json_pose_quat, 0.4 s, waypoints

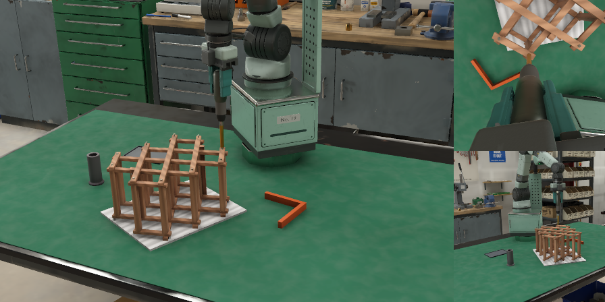R 251 273 343, 1 -1 -100, 34 -94 1, 34. Camera 739 1894 896, -27 -88 -40, -95 31 -3
{"arm": {"position": [0.251, 0.273, 0.343], "rotation": [0.005, 0.985, 0.172, 0.004], "gripper": 0.034}}

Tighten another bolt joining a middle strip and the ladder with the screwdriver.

{"arm": {"position": [0.271, 0.226, 0.373], "rotation": [0.005, 0.985, 0.172, 0.003], "gripper": 0.000}}
